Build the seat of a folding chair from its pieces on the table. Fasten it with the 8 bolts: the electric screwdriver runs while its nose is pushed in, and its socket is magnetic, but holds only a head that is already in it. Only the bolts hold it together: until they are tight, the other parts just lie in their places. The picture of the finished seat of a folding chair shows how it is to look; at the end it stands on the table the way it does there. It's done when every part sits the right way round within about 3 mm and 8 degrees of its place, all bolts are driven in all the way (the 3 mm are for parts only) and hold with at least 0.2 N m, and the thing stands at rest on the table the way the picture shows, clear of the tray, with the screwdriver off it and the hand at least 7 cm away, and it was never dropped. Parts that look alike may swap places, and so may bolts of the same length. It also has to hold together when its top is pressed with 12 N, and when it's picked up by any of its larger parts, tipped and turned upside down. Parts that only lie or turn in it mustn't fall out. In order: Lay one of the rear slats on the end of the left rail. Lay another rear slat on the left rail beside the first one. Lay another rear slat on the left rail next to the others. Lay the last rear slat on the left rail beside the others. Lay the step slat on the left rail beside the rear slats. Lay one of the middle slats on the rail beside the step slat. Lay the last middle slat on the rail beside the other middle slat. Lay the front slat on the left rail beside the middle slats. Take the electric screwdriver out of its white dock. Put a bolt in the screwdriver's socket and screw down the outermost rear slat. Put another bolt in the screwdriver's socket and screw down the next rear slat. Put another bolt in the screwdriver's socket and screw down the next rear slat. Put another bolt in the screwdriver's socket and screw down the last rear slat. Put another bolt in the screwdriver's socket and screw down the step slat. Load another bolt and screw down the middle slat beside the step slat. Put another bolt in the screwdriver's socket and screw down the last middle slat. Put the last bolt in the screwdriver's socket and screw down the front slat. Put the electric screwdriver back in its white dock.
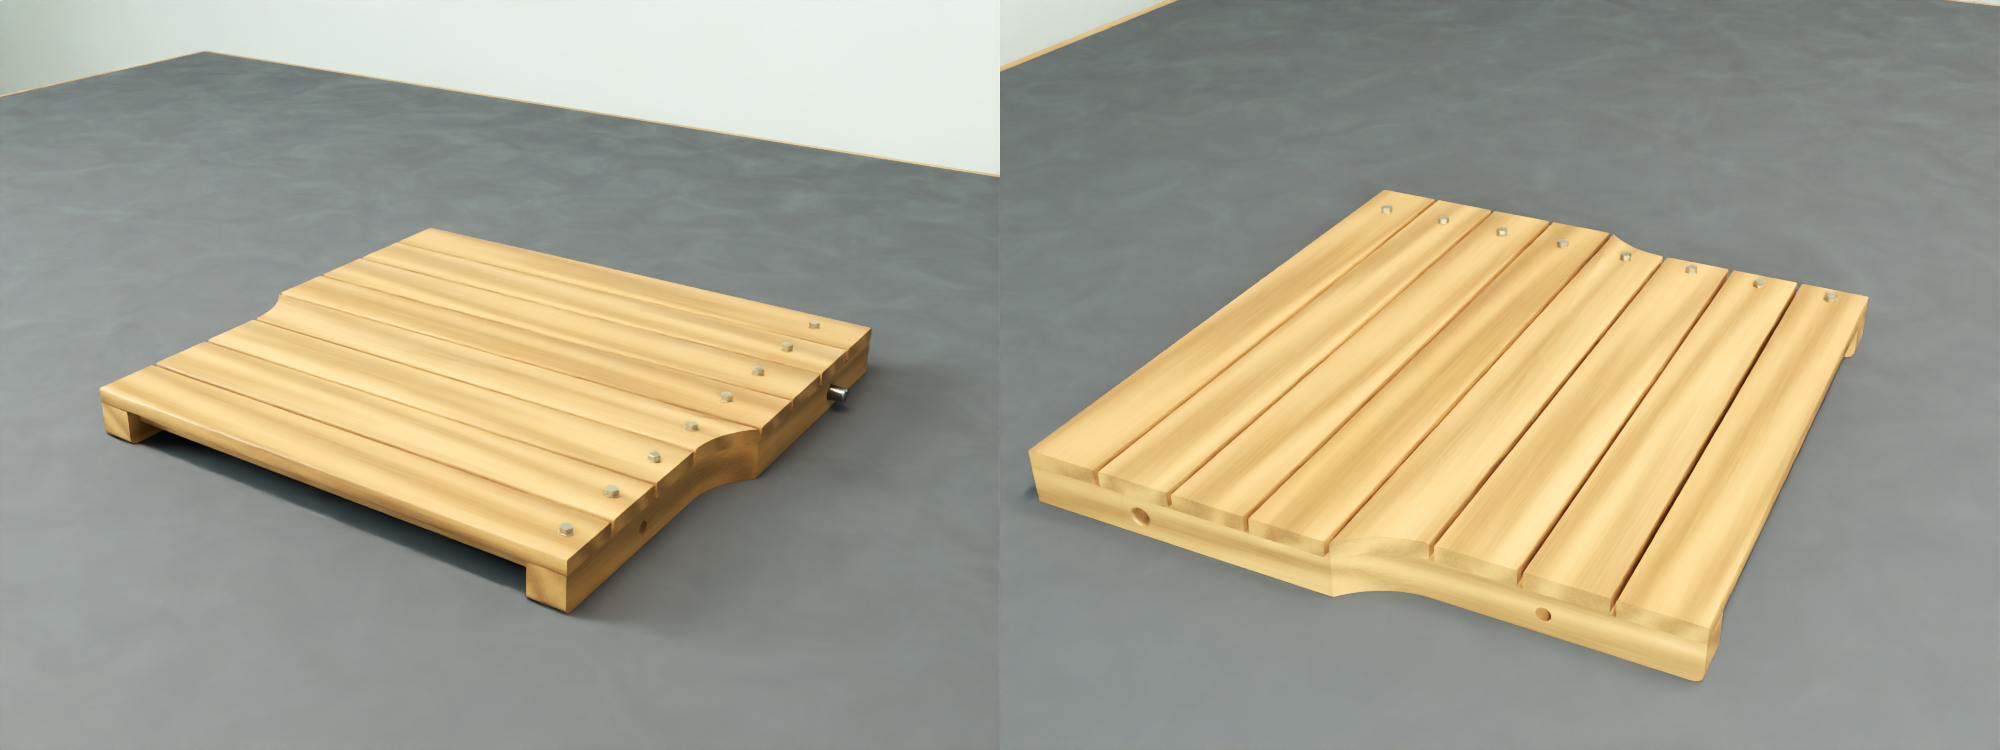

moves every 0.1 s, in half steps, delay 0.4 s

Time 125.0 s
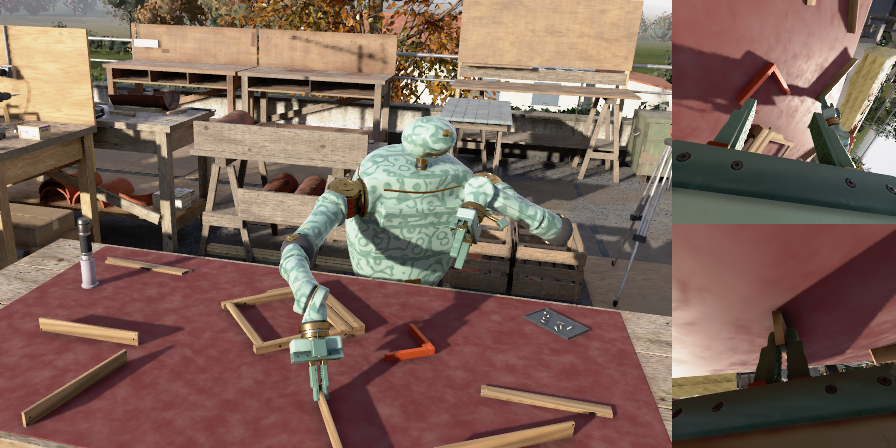C520 R502710542515576437598496518008e478665646 L583665631462568437468426440062e662657683

hold
R499490502
R499482502
R501468503
R503456508501498498500
R514450525504494495500
R526452543507488492500
R537462564512484487500
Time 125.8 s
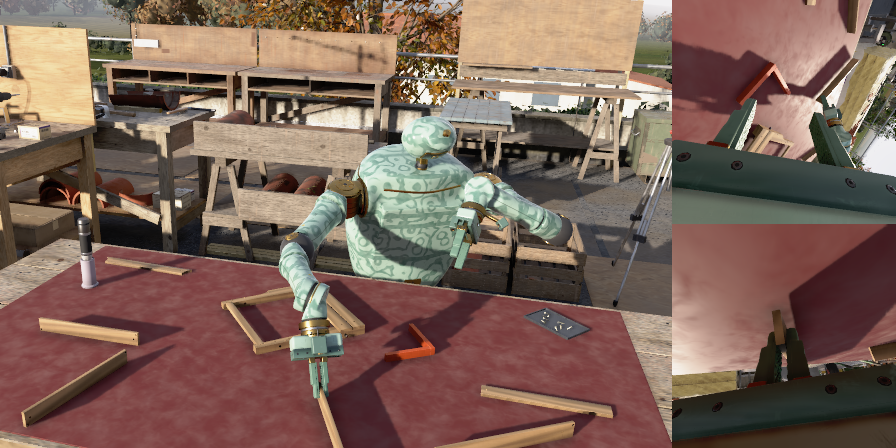C520 R502705543515576437598496518008e477663646 L583665631462568437468426440062e662657683

R546472583514480482500
R551480592516476481500
R554482595518474481500
R555480600519474480500
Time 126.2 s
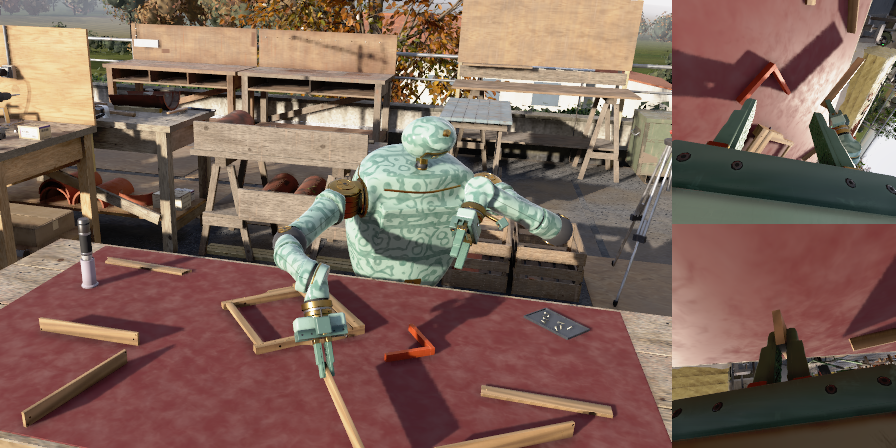C520 R507696551523578442596490525008e470660649 L583665631462568437468426440062e662657683

R553478599517474479500
R553480599517474479500
R555482600517474479500
R556482600515474478500
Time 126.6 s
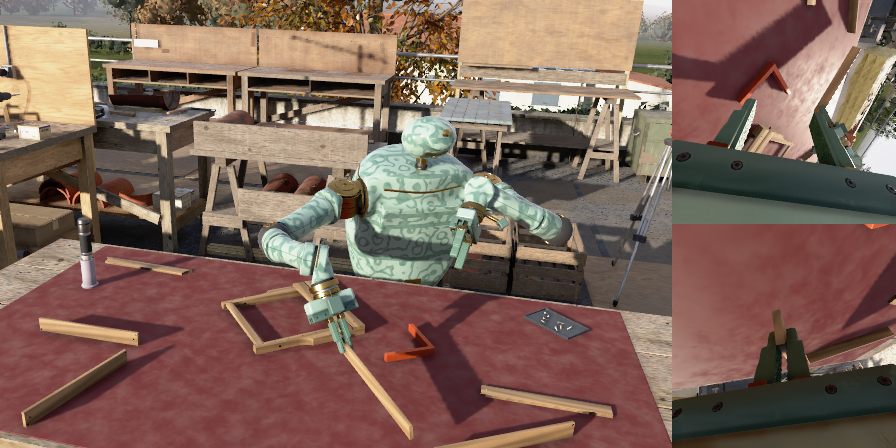C520 R518692573543580458588473539008e460660656 L584665631462568437468426440062e662657683

R556480600515476478500
R556476600515476478500 L500500500
R555474600515474478500
R553476597515474478500 L496508494
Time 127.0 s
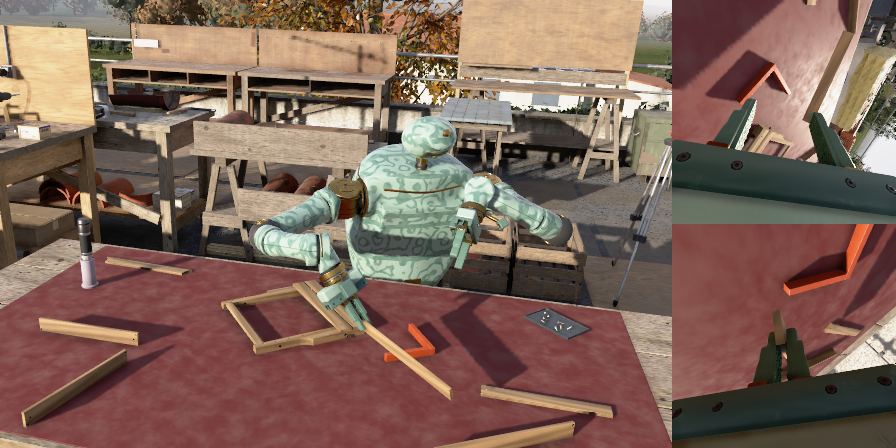C520 R531686597563575480572453552008e454660662 L583665631462568437468426440062e662657683

R552478596516476476500 L491516485
R545480587515480478500 L486528475
R538484578512482481500 L483540467
R528488559508486486500 L480544464
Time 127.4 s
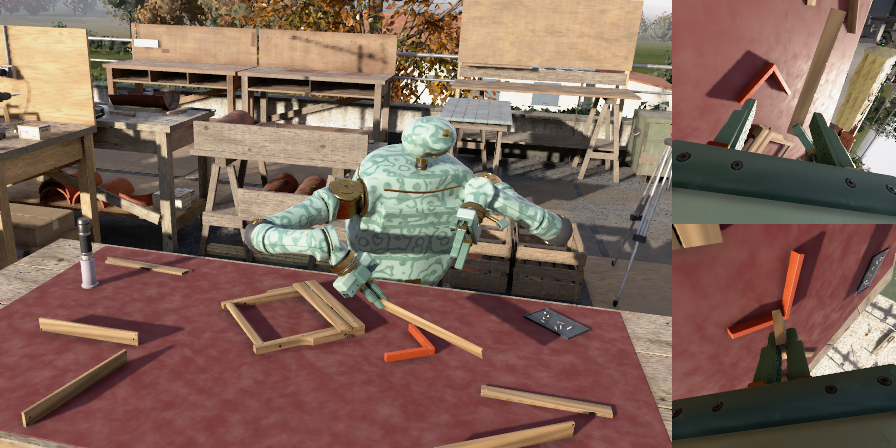C520 R540682617574567498556440557008e450662665 L583666630462568437468427440062e662657683

R517490537506490491500 L481540467
R508492518 L483532472
R503496508501498498500 L486524477e479526498
R501498503 L491518485
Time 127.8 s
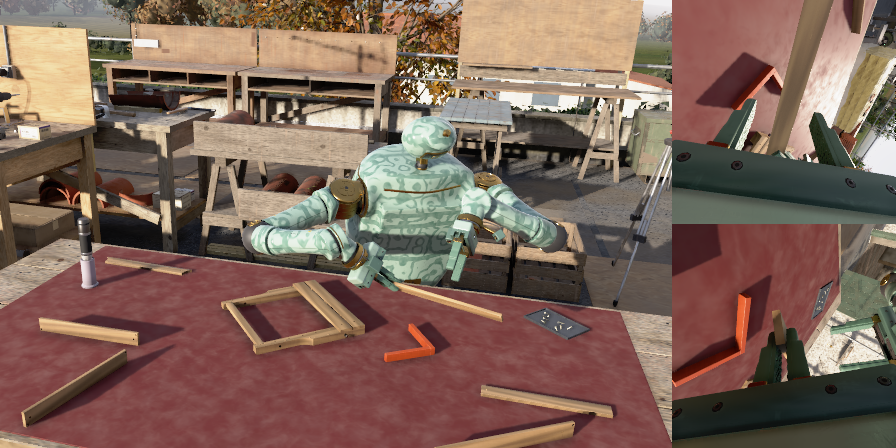C520 R548678633582556514540428557008e449664668 L580674623462568437468427440062e657663682

L495510491
L497504497
hold
hold
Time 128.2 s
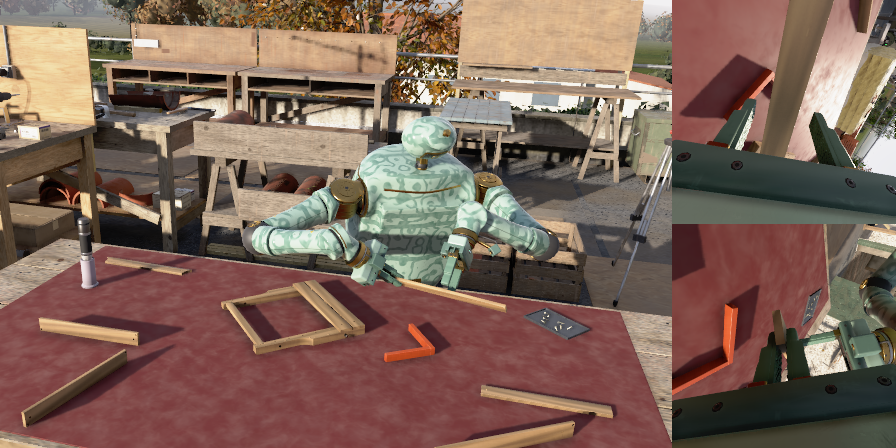C520 R549677635582554517537427557008e449664668 L577680617462568437468427440062e653668681

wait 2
B498496498
B493488492
R495498502499500497500 B488479485
B483471480
